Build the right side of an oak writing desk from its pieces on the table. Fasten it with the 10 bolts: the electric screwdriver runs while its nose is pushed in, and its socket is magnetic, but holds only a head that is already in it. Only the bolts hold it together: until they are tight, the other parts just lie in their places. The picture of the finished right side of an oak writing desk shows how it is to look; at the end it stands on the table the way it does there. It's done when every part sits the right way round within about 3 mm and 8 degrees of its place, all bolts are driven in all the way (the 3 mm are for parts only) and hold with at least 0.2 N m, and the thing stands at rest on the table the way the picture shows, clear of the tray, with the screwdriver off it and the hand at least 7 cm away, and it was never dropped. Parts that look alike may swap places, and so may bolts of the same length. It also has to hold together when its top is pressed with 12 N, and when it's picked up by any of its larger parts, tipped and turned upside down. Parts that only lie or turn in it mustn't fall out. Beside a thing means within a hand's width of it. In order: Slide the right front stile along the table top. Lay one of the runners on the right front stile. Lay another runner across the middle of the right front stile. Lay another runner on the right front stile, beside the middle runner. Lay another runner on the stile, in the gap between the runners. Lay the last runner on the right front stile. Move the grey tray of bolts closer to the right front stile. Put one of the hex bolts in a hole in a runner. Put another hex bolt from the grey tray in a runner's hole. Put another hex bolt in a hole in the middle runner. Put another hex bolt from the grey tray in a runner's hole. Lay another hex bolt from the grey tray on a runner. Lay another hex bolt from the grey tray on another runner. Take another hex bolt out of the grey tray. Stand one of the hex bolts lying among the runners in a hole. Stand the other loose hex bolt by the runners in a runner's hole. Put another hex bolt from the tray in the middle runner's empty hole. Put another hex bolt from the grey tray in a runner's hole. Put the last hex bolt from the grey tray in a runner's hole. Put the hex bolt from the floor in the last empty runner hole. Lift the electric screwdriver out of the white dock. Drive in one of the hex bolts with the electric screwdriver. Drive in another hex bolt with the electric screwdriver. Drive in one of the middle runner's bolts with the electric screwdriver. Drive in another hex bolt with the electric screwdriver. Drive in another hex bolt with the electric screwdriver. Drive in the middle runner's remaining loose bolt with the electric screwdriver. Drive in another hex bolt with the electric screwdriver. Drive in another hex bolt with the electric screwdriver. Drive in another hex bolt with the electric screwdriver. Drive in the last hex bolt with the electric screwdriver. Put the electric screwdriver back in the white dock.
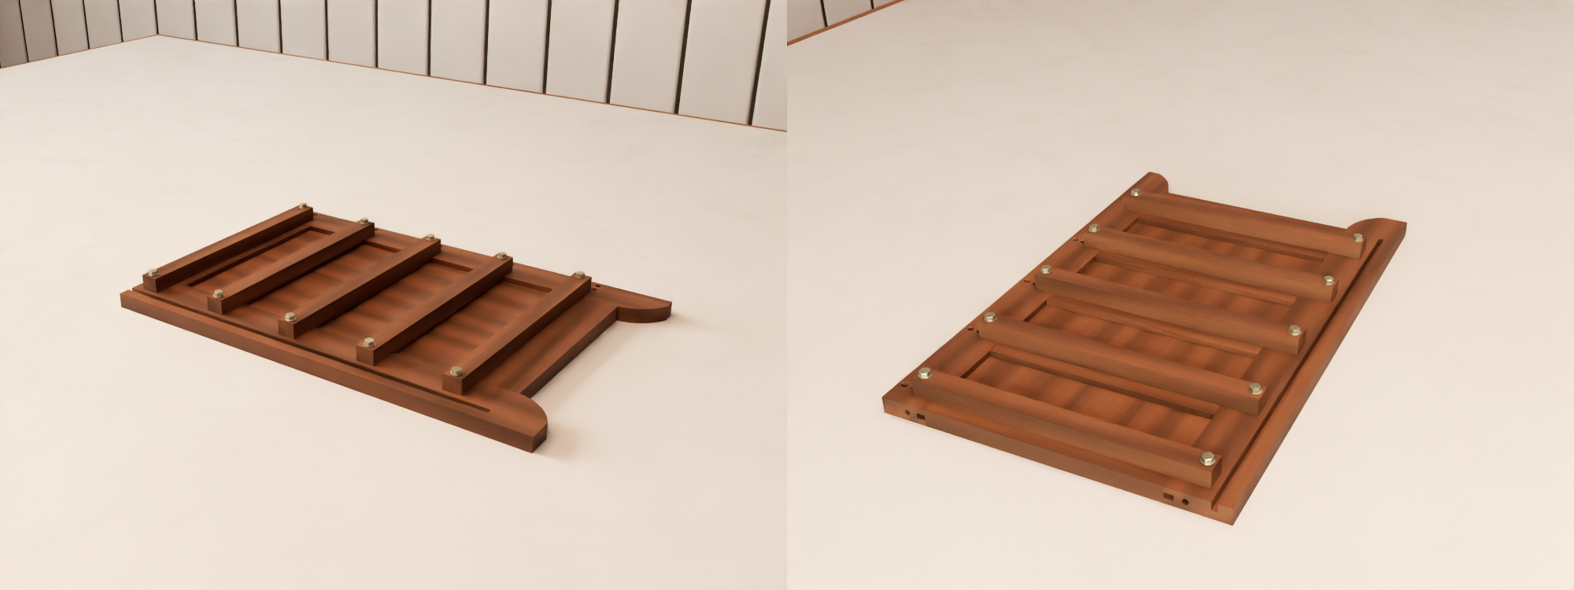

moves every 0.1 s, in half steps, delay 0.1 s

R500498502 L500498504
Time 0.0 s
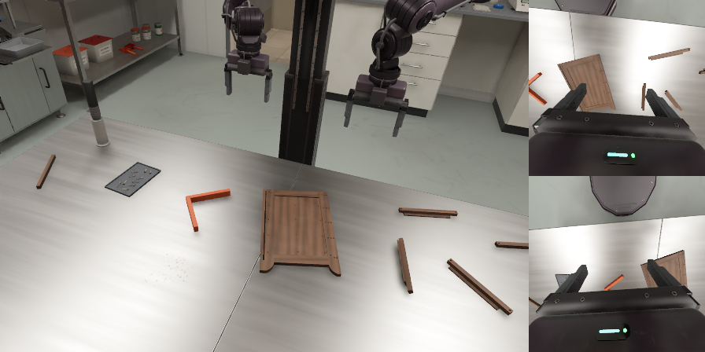C537 R489619511500600500595500468110e476583599 L568613457500600500595500467110e626530499

hold
R500500504
L498498502
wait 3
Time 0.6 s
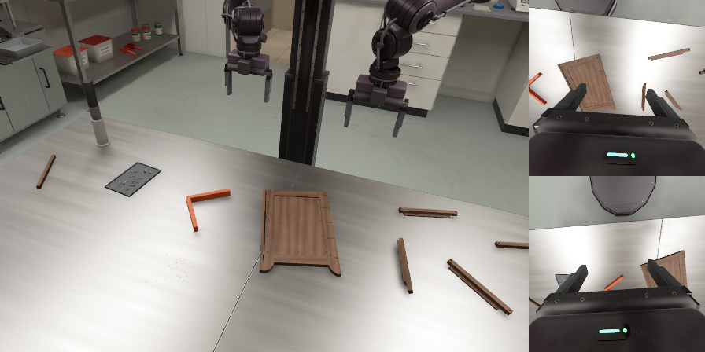C537 R489619511500600500595500468110e476583599 L568613457500600501594500467110e626530499

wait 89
R499502494498496502500
R502508480494486503500
R507514463491476507500
R511522445487466510500
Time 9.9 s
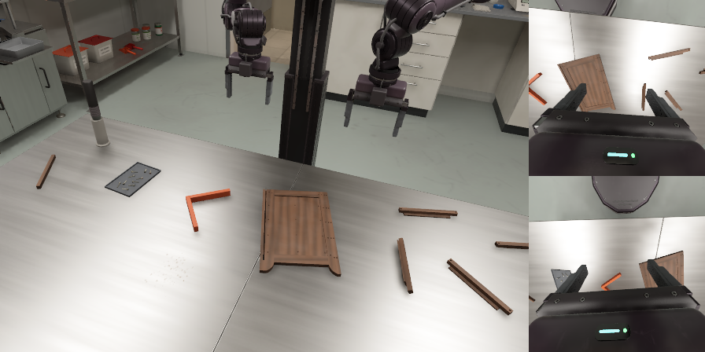C537 R490621507497600496597502478110e474583596 L568613457500600500594500467110e626530499

R519530430484454512500
R524534422482444514500
R526540417482434516500
R526548419484428514500e468486430
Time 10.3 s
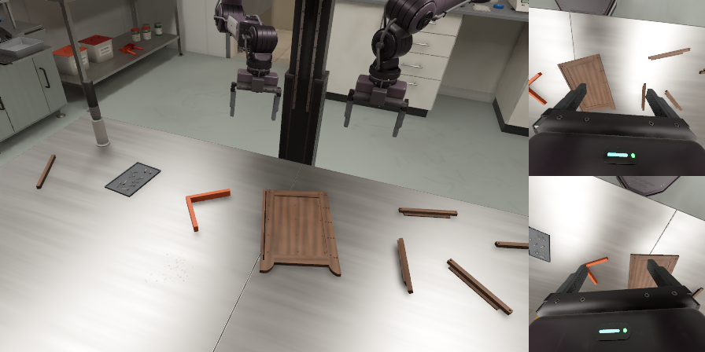C537 R494628492491598484599511512110e470582588 L568613457500600501594500467110e626530499

R523554426488424515500
R516558439492422513500e463474425
R500562454499424510500e461468425
R479562471507428509500e461460425
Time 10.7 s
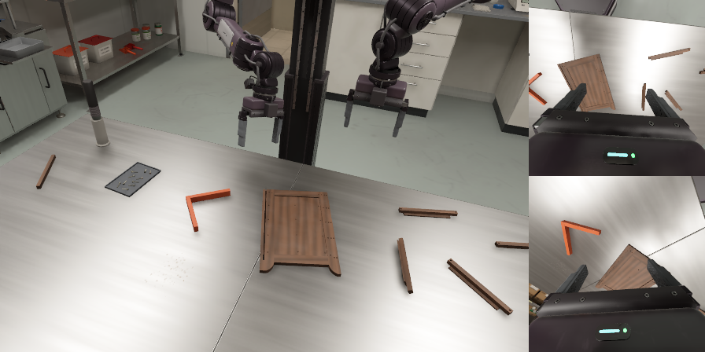C537 R498641476493596473575523562110e462578572 L568613457500600500594500467110e626530499

R457558487513434508500e462456429
R438548498517444506500e466452433
R422536508520454504500e469452440
R415522516522464503500e474452448
